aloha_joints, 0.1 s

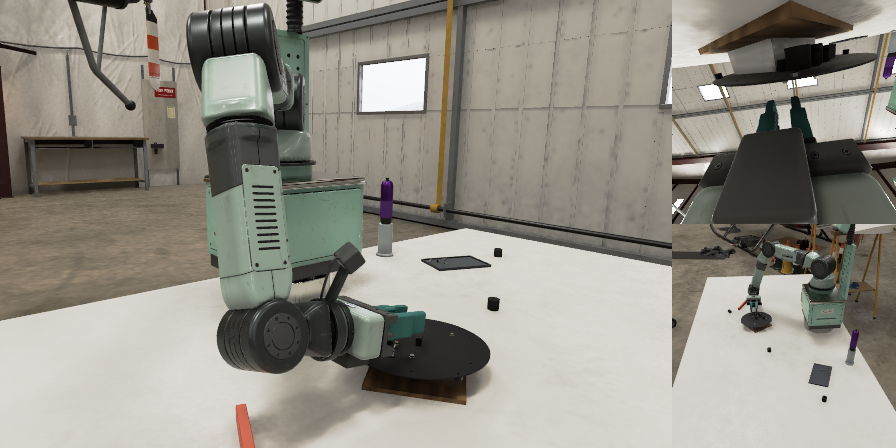R joints 42 78 9 85 49 86 17, 411 -98 848, 3 99 -16, -100 2 -3, 21. Camera 806 -572 1091, -74 65 -19, 66 75 2
[0.725, 1.364, 0.150, 1.482, 0.850, 1.496, 0.297, 0.22]

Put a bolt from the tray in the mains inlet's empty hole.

[0.637, 1.342, 0.157, 1.443, 0.778, 1.512, 0.310, 0.22]
